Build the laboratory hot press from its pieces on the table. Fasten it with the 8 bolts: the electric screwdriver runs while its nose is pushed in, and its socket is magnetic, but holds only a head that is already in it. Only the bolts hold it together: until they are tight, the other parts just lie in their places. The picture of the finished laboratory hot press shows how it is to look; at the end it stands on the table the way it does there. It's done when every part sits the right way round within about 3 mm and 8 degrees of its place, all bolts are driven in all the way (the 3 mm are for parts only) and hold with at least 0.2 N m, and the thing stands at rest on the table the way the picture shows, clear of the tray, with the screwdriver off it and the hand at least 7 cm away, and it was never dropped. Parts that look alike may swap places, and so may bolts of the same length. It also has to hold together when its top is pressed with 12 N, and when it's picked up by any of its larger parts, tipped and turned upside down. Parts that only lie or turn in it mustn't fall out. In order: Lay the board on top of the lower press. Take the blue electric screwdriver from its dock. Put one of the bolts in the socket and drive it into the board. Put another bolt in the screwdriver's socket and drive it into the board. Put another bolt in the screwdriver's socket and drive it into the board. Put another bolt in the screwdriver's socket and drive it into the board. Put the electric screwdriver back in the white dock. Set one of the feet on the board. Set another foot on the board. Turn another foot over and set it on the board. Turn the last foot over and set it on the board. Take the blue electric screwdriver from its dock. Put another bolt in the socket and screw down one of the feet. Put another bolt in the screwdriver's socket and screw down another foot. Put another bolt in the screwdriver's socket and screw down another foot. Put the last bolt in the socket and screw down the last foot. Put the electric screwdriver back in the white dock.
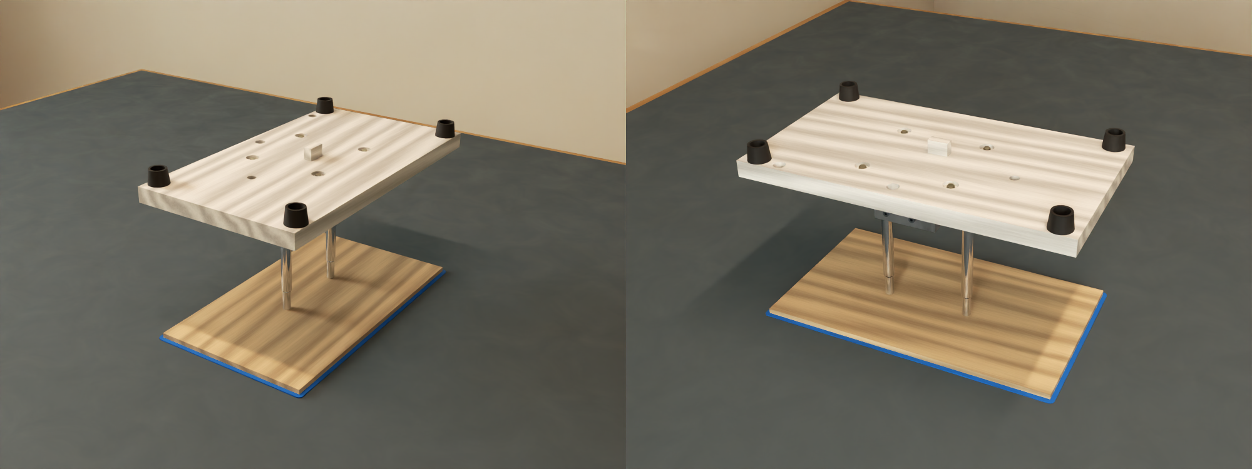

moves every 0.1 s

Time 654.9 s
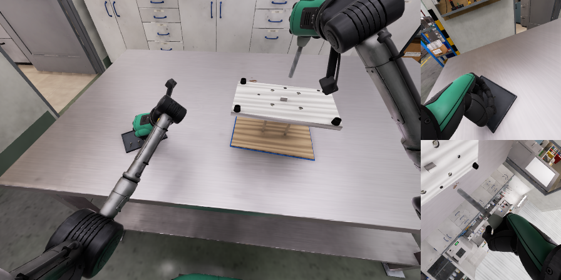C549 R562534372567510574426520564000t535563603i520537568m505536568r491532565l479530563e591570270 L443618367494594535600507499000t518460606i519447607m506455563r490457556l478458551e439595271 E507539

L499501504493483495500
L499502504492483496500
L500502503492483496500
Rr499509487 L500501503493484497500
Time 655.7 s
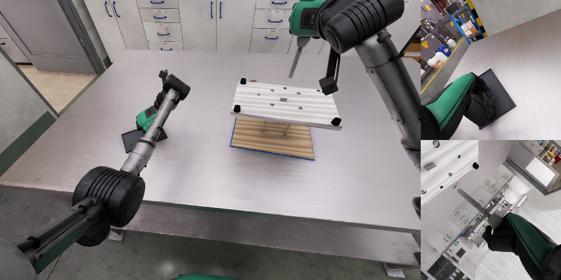C549 R562534372567510574426520564000t535563603i520537568m505536568r491532565l479530563e591570270 L443620368490598516593503537000t518460606i519447607m506455563r490457556l478458551e451581287 E507539

Rr500509487 L500504500
L499506501
L499507500
L500505500t500496498i500502499
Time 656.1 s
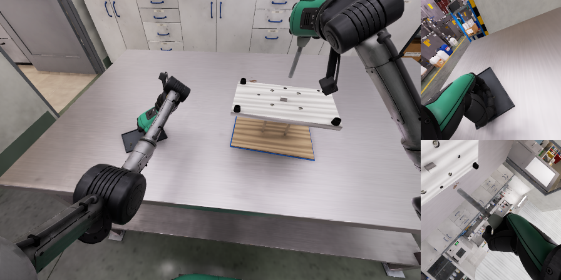C549 R562534372567510574426520564000t535563603i520537568m505536568r491532565l479530563e591570270 L442623369490598516592503539000t518460606i519447607m506455563r490457556l478458551e452580288 E507539

Lt500499500i500501500
Rl498510484 Lt500501500i500499500
Rr499508487 Lt500502500i500498500
Lt500503500i500497500
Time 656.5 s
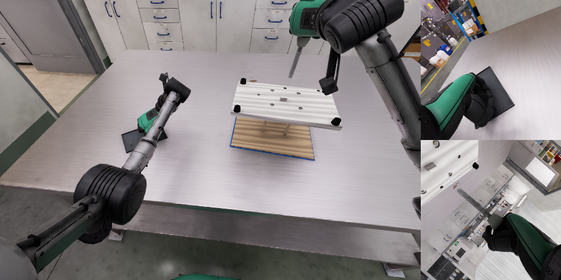C549 R562534372567510574426520564000t535563603i520537568m505536568r491532565l478530562e591570270 L443623369490598516592503539000t518461606i519445607m506455563r490457556l478458551e452580288 E507539

Lt500502500m500500501r500500501l500500501
Rl499511485 Lt500503500i499497500m500501502r500501502
Lt500506501i499496500m500501505r500500503l500500503
Lt499504500i499496500m500501507r500501504l500501503
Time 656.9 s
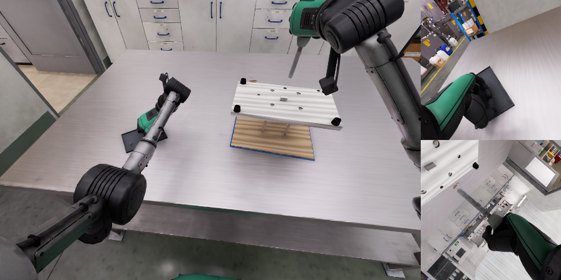C549 R562534372567510574426520564000t535563603i520537568m505536568r491532565l479530562e591570270 L443623369490598516592503539001t518465606i518441607m506456567r490458559l478459553e452580288 E507539

Lt500503501m500500503l501502505
Lm500500502r501502504l500501503
Lt500502501m500499503r500502504
Lt499502501r500501503l500500502
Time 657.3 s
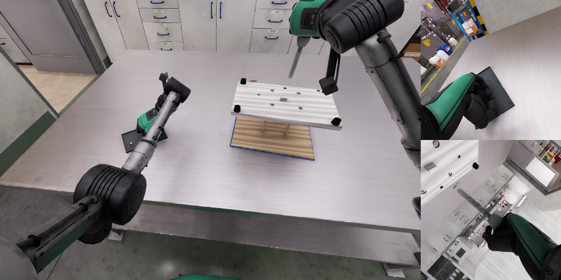C549 R562534372567510574426520564000t535563603i520537568m505536568r491532565l479530562e591570270 L443623369491598516592503539003t518466606i518439607m507456571r490461564l478460557e452580288 E507539

Lm500500502r500500503l501501503
Rr498508487 Lm500500502
hold
Lm500500502
hold
hold
Rr499509487
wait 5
Rr500509487 L500499499
